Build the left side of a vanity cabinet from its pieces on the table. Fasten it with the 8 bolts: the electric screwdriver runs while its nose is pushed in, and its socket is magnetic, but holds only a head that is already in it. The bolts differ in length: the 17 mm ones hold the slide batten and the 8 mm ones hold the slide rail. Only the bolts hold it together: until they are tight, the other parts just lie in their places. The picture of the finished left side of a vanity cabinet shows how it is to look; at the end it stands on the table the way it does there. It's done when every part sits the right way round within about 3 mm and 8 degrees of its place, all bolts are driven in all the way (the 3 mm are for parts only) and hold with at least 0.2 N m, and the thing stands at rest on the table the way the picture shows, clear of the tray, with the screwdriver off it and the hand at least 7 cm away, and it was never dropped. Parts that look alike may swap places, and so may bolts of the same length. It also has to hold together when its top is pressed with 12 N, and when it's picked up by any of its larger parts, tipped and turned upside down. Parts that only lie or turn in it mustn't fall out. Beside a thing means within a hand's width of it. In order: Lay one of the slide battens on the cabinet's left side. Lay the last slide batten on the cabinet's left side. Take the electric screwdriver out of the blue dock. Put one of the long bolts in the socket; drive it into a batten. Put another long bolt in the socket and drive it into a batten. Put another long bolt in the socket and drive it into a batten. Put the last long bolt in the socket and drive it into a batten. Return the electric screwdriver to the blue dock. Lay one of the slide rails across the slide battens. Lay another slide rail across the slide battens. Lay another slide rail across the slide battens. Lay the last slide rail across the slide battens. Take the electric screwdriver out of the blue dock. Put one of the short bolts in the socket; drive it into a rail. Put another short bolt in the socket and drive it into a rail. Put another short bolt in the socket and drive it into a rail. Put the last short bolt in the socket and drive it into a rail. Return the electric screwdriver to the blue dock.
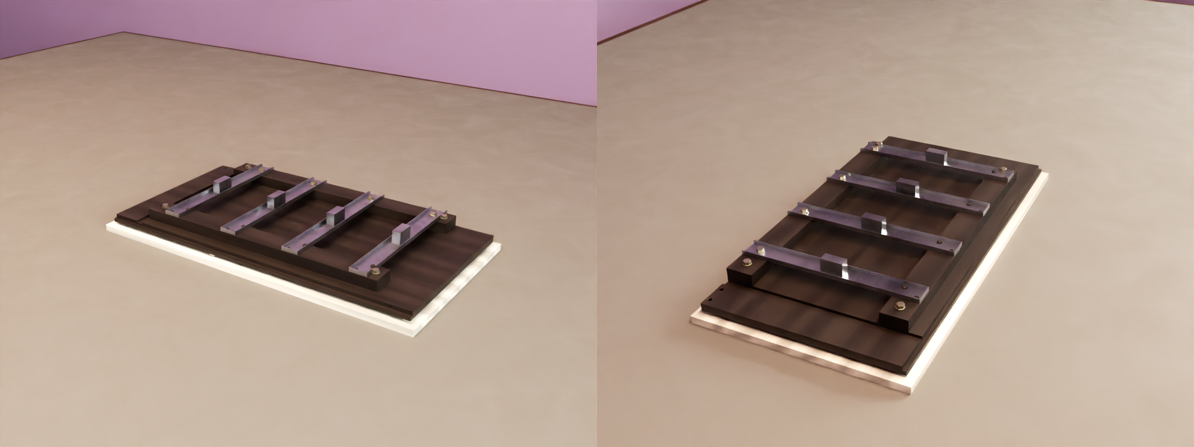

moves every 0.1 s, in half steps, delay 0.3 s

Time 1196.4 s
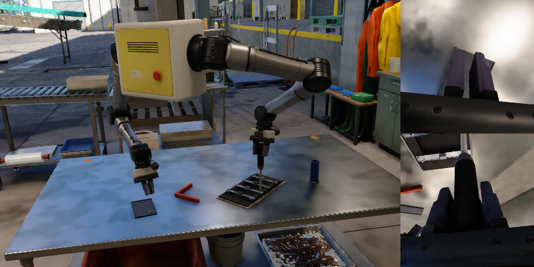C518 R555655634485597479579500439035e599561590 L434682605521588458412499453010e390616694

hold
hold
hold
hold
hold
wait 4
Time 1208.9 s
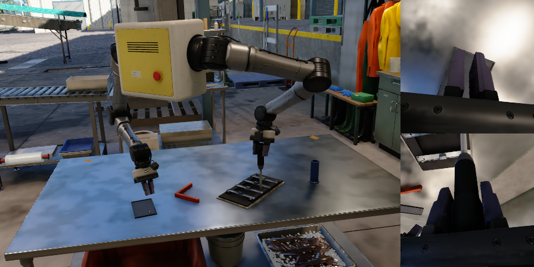C518 R555655634485597479579500439035e599561590 L434682605521588458412499453010e390616694

R495508496
R497508497
R498508499
R500506500
R500504500
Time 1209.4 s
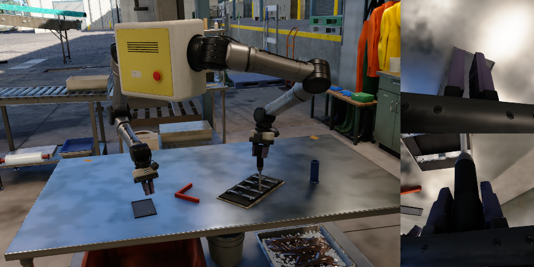C518 R554657633485597479580500439035e599563590 L434682605521588458412499453010e390616694

R500508500
R500508500
R500508500
hold
hold
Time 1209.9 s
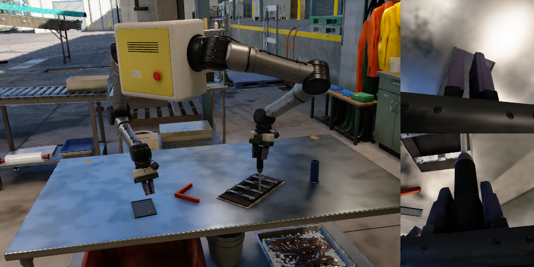C518 R554658633484597479579500439035e599564590 L434682605521588458412499453010e390616694

hold
hold
hold
hold
hold
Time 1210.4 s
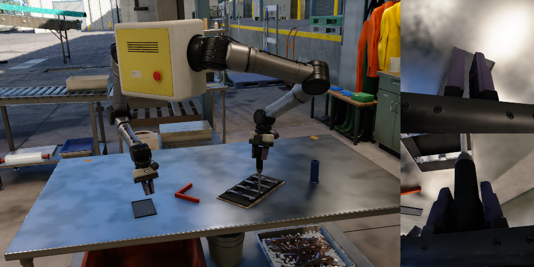C518 R554658633484596479580500439035e599564590 L434682605521588458412499453010e390616694

hold
hold
hold
hold
hold
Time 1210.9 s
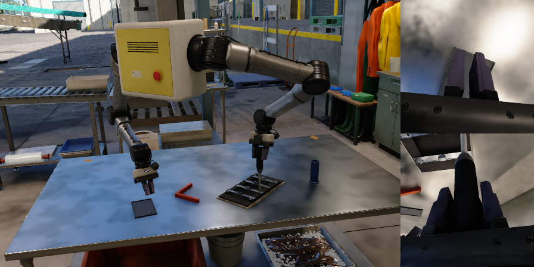C518 R554658633484596479579500439035e599564590 L434682605521588458412499453010e390616694

hold
hold
hold
hold
hold
